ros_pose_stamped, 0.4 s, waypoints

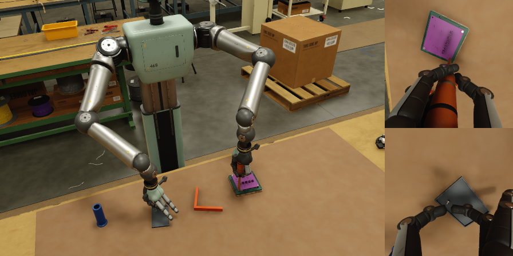R 507 -205 28, 0 2 -100, 78 62 1, 6, tips 0 -13 129, 23 101 130, 0 11 131, -23 103 129. L 557 197 148, -7 -2 -100, 98 21 -7, 21, tips 0 18 145, 23 9 140, 0 -22 147, -23 6 142. Base. Camera 1501 -323 1190, -77 25 -59, 34 94 -5
right_pose: {position: {x: 0.5072, y: -0.2050, z: 0.0281}, orientation: {x: -0.433, y: -0.901, z: -0.008, w: 0.002}}
right_gripper: {position: 0.0063}
right_thumb: {thumb_x: 0.0000, thumb_y: -0.0128, thumb_z: 0.1291}
right_index: {index_x: 0.0230, index_y: 0.1012, index_z: 0.1305}
right_middle: {middle_x: 0.0000, middle_y: 0.0112, middle_z: 0.1308}
right_ring: {ring_x: -0.0230, ring_y: 0.1028, ring_z: 0.1291}
left_pose: {position: {x: 0.5574, y: 0.1970, z: 0.1478}, orientation: {x: -0.629, y: -0.776, z: 0.031, w: 0.019}}
left_gripper: {position: 0.0215}
left_thumb: {thumb_x: 0.0000, thumb_y: 0.0176, thumb_z: 0.1449}
left_index: {index_x: 0.0230, index_y: 0.0092, index_z: 0.1405}
left_middle: {middle_x: 0.0000, middle_y: -0.0216, middle_z: 0.1471}
left_ring: {ring_x: -0.0230, ring_y: 0.0063, ring_z: 0.1420}
base: {forward: 0.0000, left: 0.0000, turn_left: 0.000}

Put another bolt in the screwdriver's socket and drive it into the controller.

right_pose: {position: {x: 0.5075, y: -0.2050, z: 0.0280}, orientation: {x: -0.433, y: -0.901, z: -0.008, w: 0.002}}
right_gripper: {position: 0.0062}
right_thumb: {thumb_x: 0.0000, thumb_y: -0.0126, thumb_z: 0.1285}
right_index: {index_x: 0.0230, index_y: 0.1030, index_z: 0.1294}
right_middle: {middle_x: 0.0000, middle_y: 0.0108, middle_z: 0.1303}
right_ring: {ring_x: -0.0230, ring_y: 0.1028, ring_z: 0.1292}
left_pose: {position: {x: 0.5549, y: 0.1984, z: 0.1401}, orientation: {x: -0.629, y: -0.776, z: 0.032, w: 0.020}}
left_gripper: {position: 0.0067}
left_thumb: {thumb_x: 0.0000, thumb_y: -0.0002, thumb_z: 0.1381}
left_index: {index_x: 0.0230, index_y: 0.0092, index_z: 0.1404}
left_middle: {middle_x: 0.0000, middle_y: 0.0084, middle_z: 0.1342}
left_ring: {ring_x: -0.0230, ring_y: 0.0066, ring_z: 0.1424}
